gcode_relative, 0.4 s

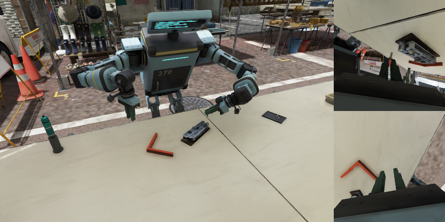R 447 -347 893, 0 -1 -100, -87 -49 1, 24. L 480 71 846, -47 -65 -60, 82 -57 -2, 8. Base. Camera 1265 -419 1413, -81 26 -52, 32 95 -3

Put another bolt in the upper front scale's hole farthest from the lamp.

T2 G91 G1 X4.2 Y-8.7 Z0.1 A0.6 B-0.3 C0.0 S0.0
